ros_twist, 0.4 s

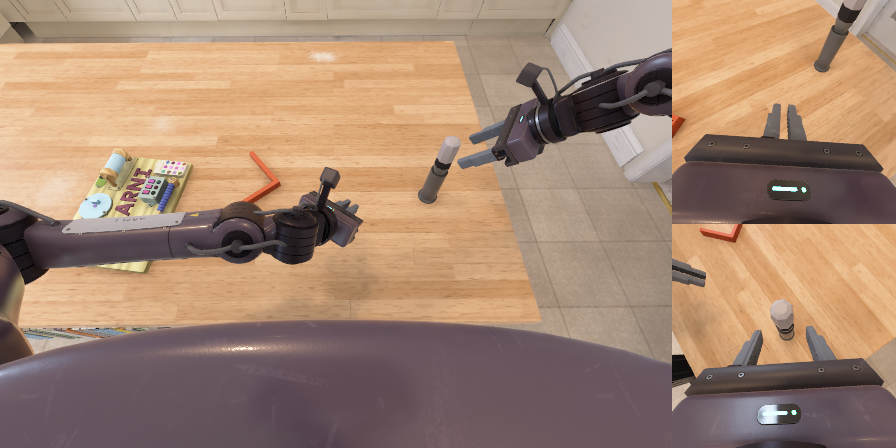R 527 -270 195, 30 52 -80, 87 -50 -1, 62. L 442 -30 116, 63 -44 -64, -58 -82 -1, 9. Base. Head 0 62. Camera 119 -2 655, 47 0 -88, 0 -100 0

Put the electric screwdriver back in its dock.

finished: true
